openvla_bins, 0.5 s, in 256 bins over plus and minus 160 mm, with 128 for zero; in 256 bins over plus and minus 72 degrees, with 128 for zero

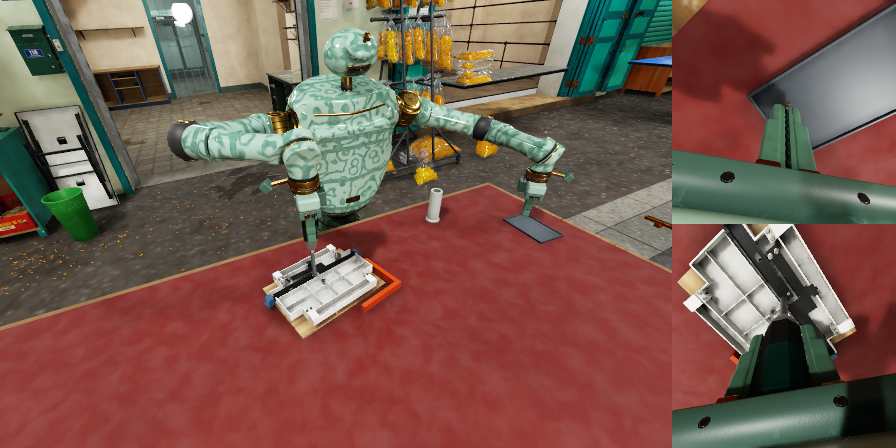R -63 21 746, 5 83 56, -24 -53 81, 33. L 645 -42 1031, 6 83 55, -41 52 -75, 2. Base. Camera 598, -5 -83 -55

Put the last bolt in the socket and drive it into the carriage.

127 129 128 128 128 128 0 63 130 97 127 78 109 0 128 128 128
